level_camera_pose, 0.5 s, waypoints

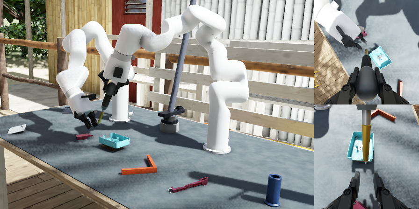R -290 418 1400, 56 73 -39, -56 -1 -83, 31. L -189 243 1330, -32 92 24, 94 27 22, 35. Camera 518, 1 22 97, 100 -4 0
R428605600556573461444499417031 L453561583468592524594527522035

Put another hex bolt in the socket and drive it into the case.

R439613599567550445437500423089 L455565585493599509596509473000
